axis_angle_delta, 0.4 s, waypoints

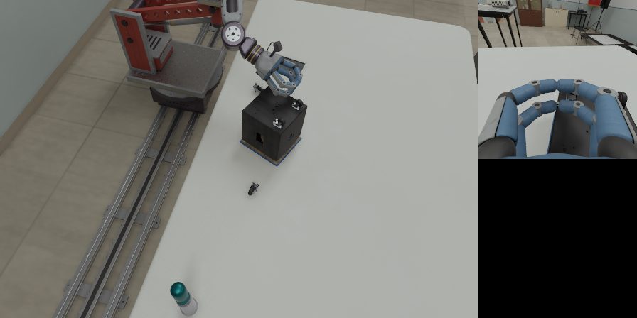R 755 -692 214, 89 -24 -37, -22 -97 12, 0, tips 19 -7 130, 18 6 129, -18 9 131, -18 -9 131. Base. Camera 806 -1482 1001, -16 52 -84, 96 29 0

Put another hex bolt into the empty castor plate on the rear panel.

position: 0.5 -4.1 0.2; rotation: 0.31 -0.62 -0.72 12.9; thumb: 0.0 0.1 -0.1; index: 0.0 -0.2 -0.1; middle: 0.0 -0.5 -0.3; ring: 0.0 0.5 -0.3
base: 0.0 0.0 0.0
